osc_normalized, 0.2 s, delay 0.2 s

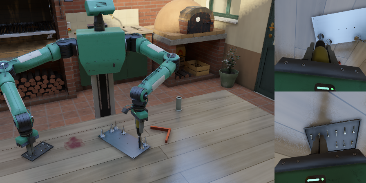R 565 -486 775, 0 0 -100, -71 70 0, 2. L 699 112 909, 0 -1 -100, -97 -23 0, 34. Base. Camera 1768 -149 1637, -88 21 -42, 24 97 -2

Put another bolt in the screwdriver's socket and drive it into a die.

[0.000, 0.000, 0.000, 0.000, 0.000, 0.000, 1.00, 0.000, 0.002, -0.014, 0.000, 0.000, 0.000, 0.99, 0.000, 0.000, 0.000]
